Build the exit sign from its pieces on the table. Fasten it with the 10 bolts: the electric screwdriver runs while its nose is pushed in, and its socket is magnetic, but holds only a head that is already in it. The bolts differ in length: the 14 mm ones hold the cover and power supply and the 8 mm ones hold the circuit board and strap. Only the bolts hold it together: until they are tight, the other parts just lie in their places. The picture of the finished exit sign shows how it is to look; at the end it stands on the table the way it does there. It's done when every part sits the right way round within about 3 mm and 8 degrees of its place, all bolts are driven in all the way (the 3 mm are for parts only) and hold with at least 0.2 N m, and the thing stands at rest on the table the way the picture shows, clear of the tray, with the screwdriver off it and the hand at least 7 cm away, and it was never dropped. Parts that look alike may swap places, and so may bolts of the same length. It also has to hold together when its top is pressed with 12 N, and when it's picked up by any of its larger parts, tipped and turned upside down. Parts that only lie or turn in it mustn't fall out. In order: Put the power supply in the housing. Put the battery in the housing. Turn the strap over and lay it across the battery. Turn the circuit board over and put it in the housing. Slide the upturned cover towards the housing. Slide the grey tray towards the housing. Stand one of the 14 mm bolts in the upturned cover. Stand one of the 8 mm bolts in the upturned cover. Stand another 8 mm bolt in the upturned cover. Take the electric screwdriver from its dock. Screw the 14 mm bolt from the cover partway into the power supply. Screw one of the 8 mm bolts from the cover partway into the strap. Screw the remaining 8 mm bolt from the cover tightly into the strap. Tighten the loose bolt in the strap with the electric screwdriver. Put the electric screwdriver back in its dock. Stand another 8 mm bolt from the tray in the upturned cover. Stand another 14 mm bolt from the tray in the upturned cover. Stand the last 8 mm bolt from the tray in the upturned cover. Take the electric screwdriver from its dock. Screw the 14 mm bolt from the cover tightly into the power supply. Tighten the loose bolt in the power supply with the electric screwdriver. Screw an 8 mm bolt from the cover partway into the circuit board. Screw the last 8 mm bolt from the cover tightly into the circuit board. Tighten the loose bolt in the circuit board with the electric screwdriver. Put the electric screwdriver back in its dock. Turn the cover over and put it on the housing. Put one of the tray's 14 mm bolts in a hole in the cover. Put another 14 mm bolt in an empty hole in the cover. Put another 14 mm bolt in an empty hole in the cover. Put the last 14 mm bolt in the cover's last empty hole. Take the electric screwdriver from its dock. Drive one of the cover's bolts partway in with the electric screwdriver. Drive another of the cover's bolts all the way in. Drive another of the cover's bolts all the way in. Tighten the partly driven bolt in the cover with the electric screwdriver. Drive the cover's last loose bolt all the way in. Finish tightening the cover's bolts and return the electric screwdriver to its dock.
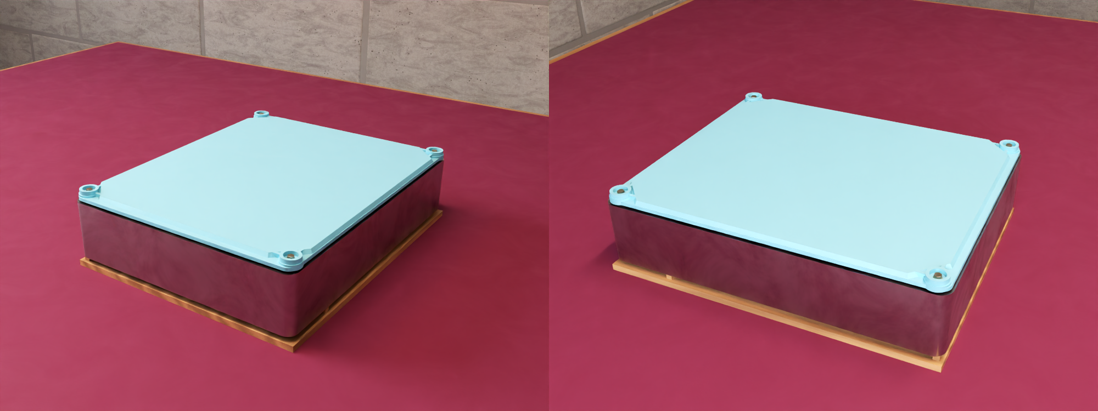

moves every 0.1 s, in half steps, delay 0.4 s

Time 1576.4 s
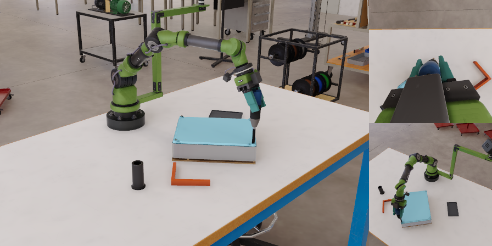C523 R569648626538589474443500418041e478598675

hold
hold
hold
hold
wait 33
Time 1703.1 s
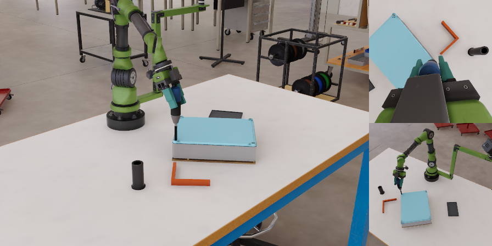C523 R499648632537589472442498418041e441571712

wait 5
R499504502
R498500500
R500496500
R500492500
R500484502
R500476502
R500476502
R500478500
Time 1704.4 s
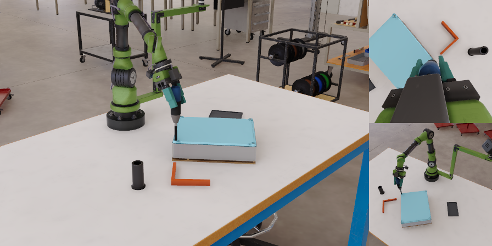C523 R499647632537589472442498418041e441571712

R498482499
R498490499
R500496500
hold
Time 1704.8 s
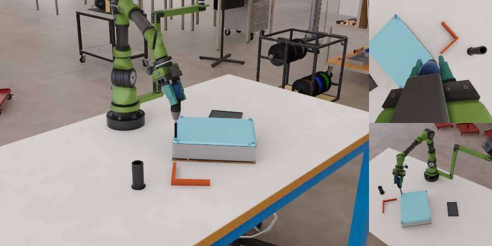C523 R499643632536589473442499418041e442571714

hold
hold
hold
hold
hold
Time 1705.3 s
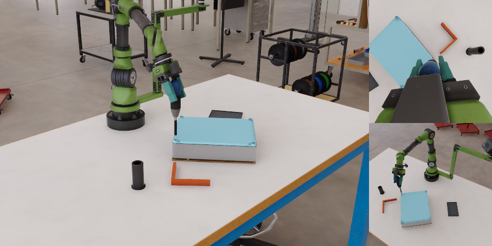C523 R499642632536589473442499418041e442571714

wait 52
R500496500
R498488492500506500500
R494478483500512500500
R481480455502530501500
R466490426502550501500e497506451
R457500407502562501500
R452504402502566501500
R441504401500570502500
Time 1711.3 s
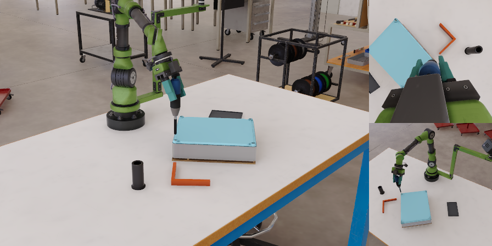C523 R498639629534589470437499423041e441571711

R439502408500570502500
R432498415498568500500
R425496419496566499500
R426500423494562499500
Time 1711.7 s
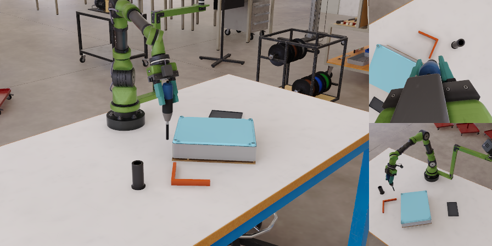C523 R488639609516591461409499459041e442574697

R433510428494556501500
R455530449496538501500
R477550475498518500500
R494558491
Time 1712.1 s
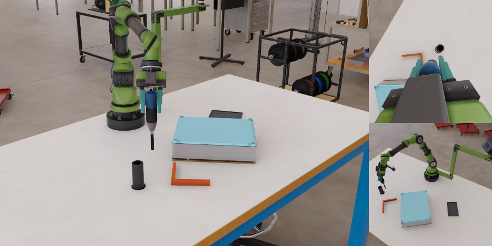C523 R473640590495590457400498509041e444579684

R500558498500502500500
R502558500
R502558500
R502546500
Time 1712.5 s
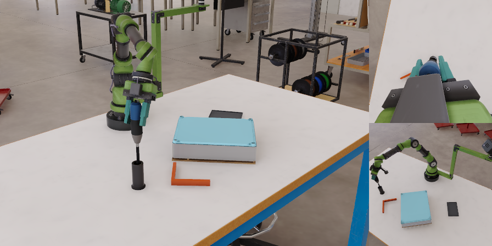C523 R464648581484589457405498532041e446584677

R500534500
R498516500
R500506500
hold
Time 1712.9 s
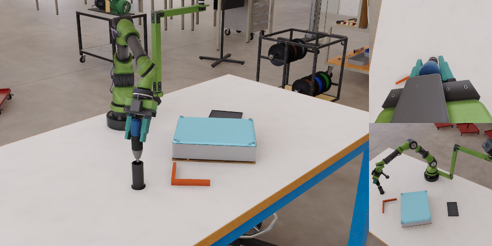C523 R465661581483589457406498533041e447586674

hold
hold
hold
R502500500
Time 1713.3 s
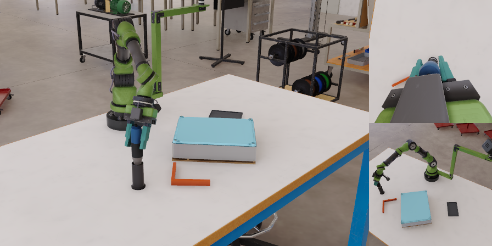C523 R464664581483589458406498533041e447587673

R502504500
R502506500
R502506500
R500498500500500500500
R502496500500500498500
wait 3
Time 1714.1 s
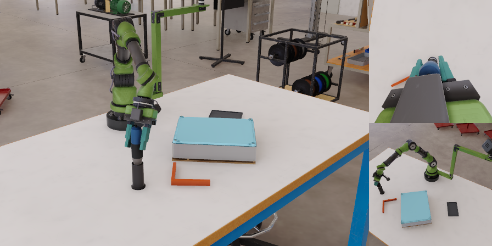C523 R464665581483589458406497533041e448587673

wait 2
R502500500498500499521
R501500498
hold
R500502500
hold
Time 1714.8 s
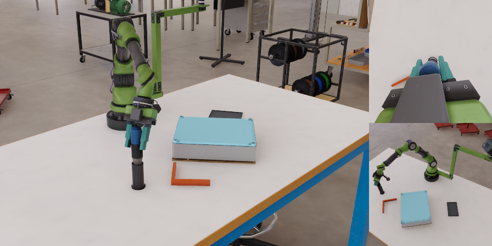C523 R464665581483589458406498533041e448587673

hold
hold
hold
hold
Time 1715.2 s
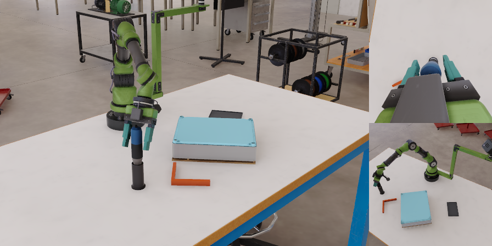C523 R465665581484589457406498533062e448587673

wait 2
R500496502500500500508
R502486508
R506472517
R509454522
R513440528
R512428534
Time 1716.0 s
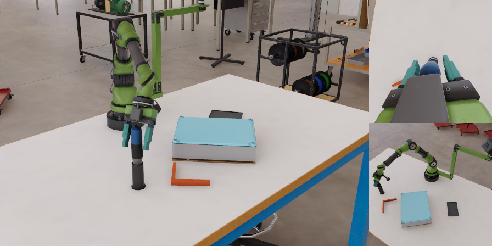C523 R464664581484589457406499533062e447586674

R510424533
R507428521
R504440509
R500456502
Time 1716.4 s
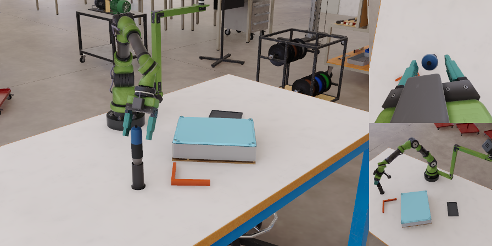C523 R467653587484589457406499533070e447581682

R498472500
R498486500
hold
hold
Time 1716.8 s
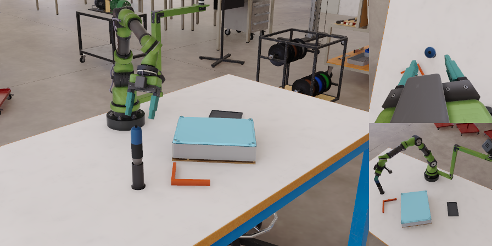C523 R468639591484589457406499533070e447579686

hold
hold
hold
hold
